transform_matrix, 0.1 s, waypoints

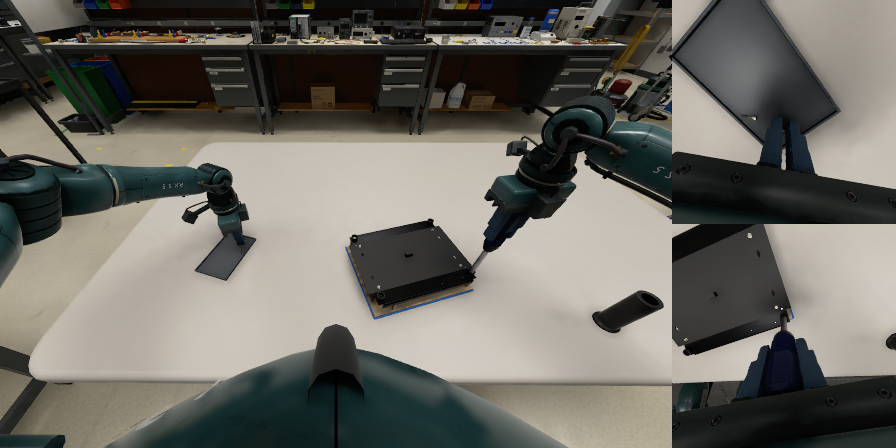R 427 -319 957, 0 0 -100, 17 -99 0, 29. L 567 279 775, 0 0 -100, 94 35 0, 6. Base. Head 0 45. Camera 110 1 1296, 71 0 -71, 0 -100 0
right matrix: 0.986 0.166 0.001 0.427 0.166 -0.986 0.005 -0.319 0.002 -0.005 -1.000 0.957; gripper: 0.029
left matrix: -0.350 0.937 -0.002 0.567 0.937 0.350 0.000 0.279 0.001 -0.002 -1.000 0.775; gripper: 0.006
base: 0.000 0.000 0.000
head: 0.000 0.786

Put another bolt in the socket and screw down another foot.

right matrix: 0.986 0.165 0.000 0.427 0.165 -0.986 -0.003 -0.319 -0.001 0.003 -1.000 0.951; gripper: 0.000
left matrix: -0.345 0.939 0.003 0.567 0.939 0.345 -0.006 0.279 -0.006 0.001 -1.000 0.775; gripper: 0.007
base: 0.000 -0.001 0.001
head: 0.002 0.786
